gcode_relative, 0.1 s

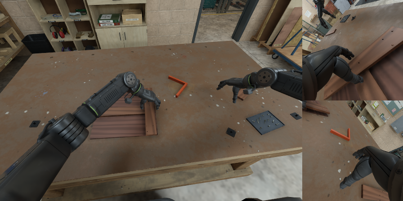R 542 -431 103, 0 0 -100, 94 35 0, 81, tips 13 -10 103, 18 89 104, 3 90 105, -11 90 102, -24 88 86. L 562 -56 33, 0 0 -100, 7 100 0, 65, tips 13 -1 105, 20 -78 106, 5 -78 106, -8 -34 55, -18 -33 50. Base. Camera 131 -12 588, 65 -8 -76, -12 -99 0

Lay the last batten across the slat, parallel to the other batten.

T2 G91 G1 X-0.2 Y-0.7 Z6.6 A0.0 B0.0 C0.0 S65.9
